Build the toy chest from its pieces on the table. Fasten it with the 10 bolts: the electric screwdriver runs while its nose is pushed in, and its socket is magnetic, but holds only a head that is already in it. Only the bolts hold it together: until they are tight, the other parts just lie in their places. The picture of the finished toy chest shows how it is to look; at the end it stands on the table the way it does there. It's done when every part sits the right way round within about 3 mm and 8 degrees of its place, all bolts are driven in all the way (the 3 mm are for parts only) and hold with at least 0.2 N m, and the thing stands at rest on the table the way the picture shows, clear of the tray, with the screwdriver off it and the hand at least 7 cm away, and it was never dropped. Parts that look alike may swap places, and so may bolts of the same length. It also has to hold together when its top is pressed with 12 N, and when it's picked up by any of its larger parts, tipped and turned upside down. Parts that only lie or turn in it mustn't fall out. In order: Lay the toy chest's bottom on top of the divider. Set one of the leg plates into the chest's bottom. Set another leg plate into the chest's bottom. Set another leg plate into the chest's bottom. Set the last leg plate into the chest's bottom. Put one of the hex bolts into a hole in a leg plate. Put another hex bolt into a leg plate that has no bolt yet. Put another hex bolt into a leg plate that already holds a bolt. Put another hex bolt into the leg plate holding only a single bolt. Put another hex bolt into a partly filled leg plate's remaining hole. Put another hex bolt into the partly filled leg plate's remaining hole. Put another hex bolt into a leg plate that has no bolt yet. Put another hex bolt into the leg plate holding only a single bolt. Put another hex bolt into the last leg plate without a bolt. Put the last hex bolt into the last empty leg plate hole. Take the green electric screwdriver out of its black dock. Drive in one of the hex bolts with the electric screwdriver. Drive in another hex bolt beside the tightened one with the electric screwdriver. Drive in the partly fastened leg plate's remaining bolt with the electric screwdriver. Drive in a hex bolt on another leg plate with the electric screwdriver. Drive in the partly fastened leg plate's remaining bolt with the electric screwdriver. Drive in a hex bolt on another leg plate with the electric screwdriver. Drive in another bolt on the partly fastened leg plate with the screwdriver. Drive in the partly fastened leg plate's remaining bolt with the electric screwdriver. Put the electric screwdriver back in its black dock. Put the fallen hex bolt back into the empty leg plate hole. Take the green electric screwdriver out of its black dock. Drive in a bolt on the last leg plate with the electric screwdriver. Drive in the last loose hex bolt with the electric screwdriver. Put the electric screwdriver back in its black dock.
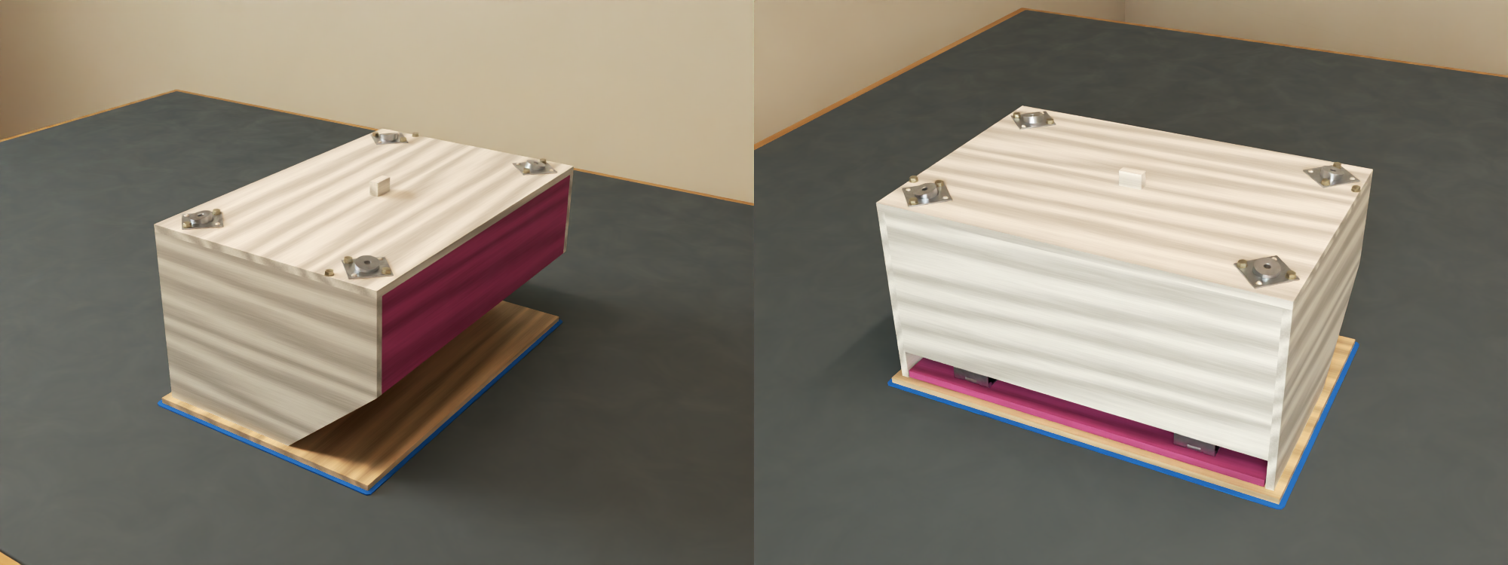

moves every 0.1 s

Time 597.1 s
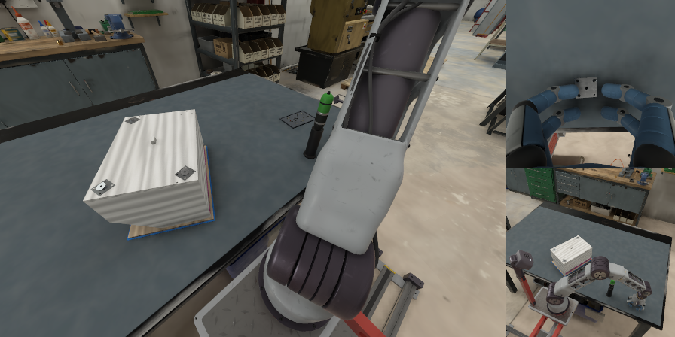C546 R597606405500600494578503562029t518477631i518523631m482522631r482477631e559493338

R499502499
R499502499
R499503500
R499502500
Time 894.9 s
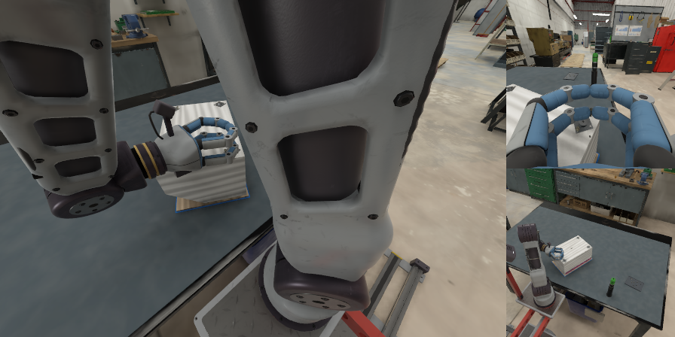C545 R492553329576511564565495424000t518493630i518506630m482509631r482492631e500470280

hold
hold
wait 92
R499501500
R498503499499500501500
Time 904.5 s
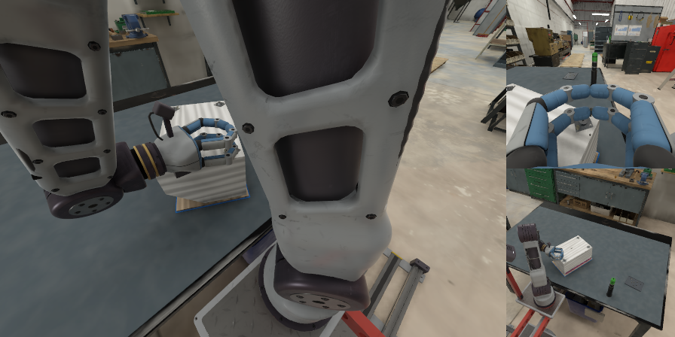C545 R492553329576511564565495424000t518493630i518506630m482509631r482492631e499470280

R497506498498500502500
R496508496497500503500
R496509496497500503500
R496509496498500503500
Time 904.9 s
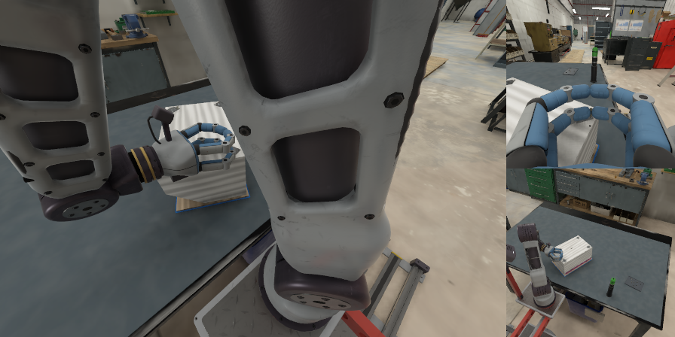C545 R490556327576515564565495424000t518493630i518506630m482509631r482492631e498470279

R497508498
R499506499
R500504500
hold
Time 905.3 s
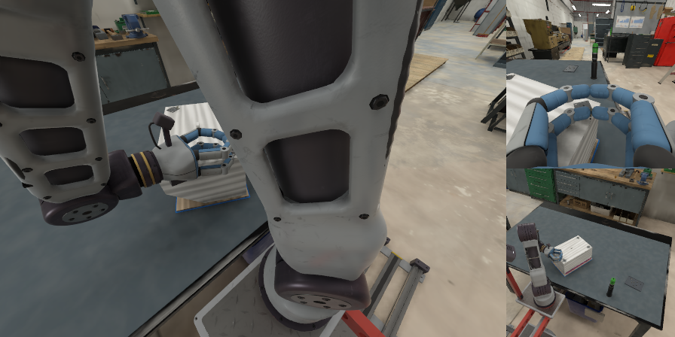C545 R489559327575517564565495424000t518493630i518506630m482509631r482492631e496471279

hold
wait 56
R500501500
R499502500499500499500
R499502500
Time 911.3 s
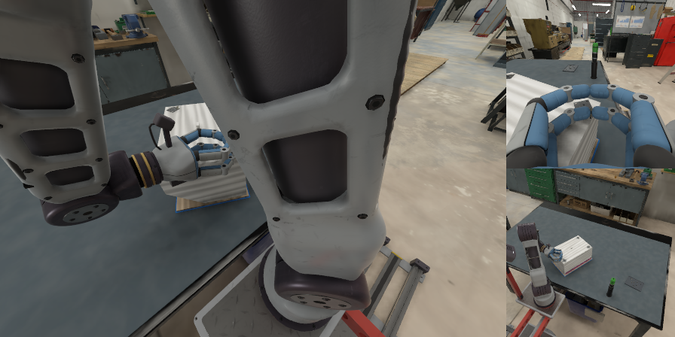C545 R489559327575517564565495424000t518493630i518506630m482509631r482492631e496471280

hold
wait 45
R500502500
R500505500e501505500
R500505500
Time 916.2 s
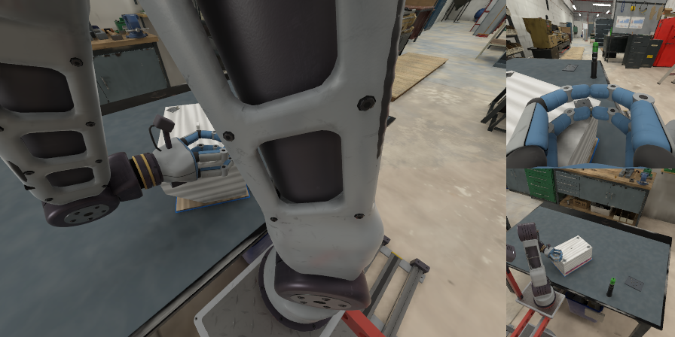C545 R489560327575517563565494424000t518493630i518506630m482509631r482492631e495472280

hold
hold
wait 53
Rm500496498r500504498
Rt500498500i500501500m500499498r500501498
